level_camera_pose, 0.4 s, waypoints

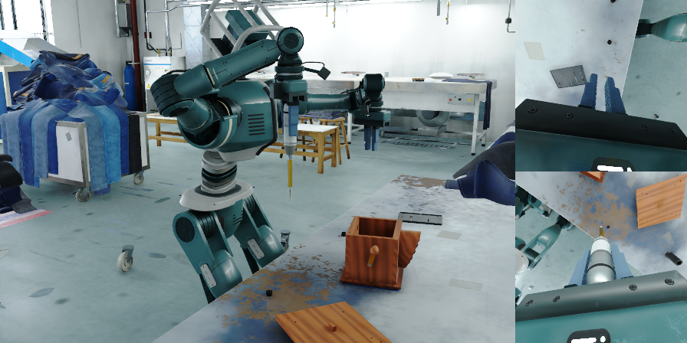R 74 212 1279, 1 100 0, 31 0 -95, 32. L 370 352 1754, 0 100 0, -74 0 67, 14. Base. Camera 623, 0 24 97, 100 2 0
R518553570501600500531500405032 L593588688500600500426500567014 B500500500

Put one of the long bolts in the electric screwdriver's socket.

R518553570501600500531500405000 L592588688 B499469500
